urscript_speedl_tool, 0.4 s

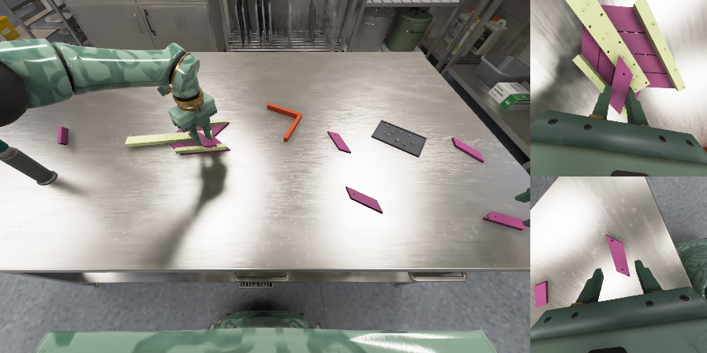R 593 420 193, 0 100 0, -37 0 -93, 56. L -187 440 437, -1 100 0, 68 1 74, 27. Base. Head 0 56. Camera 480, 0 83 56, 100 0 0

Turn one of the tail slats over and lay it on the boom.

speedl(in_tool([0.000, 0.000, 0.000, 0.00, 0.00, 0.00]), a=5) # right
rq_move(125) # right
speedl(in_tool([0.001, -0.002, 0.001, -0.01, 0.00, 0.00]), a=5) # left
rq_move(158) # left
set_base([0.000, 0.000, 0.000])
set_head([0.00, 0.00])
